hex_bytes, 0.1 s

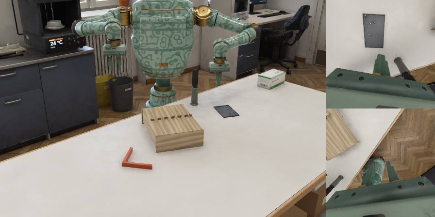R -249 542 1721, 0 100 0, -100 0 -1, 32. L 315 676 1853, 1 100 -4, -100 1 -6, 0. Base. Camera 834, 0 41 91, 100 0 0

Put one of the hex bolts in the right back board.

800800800800800800B5D8257EA82D8767A98E2DF6800800800
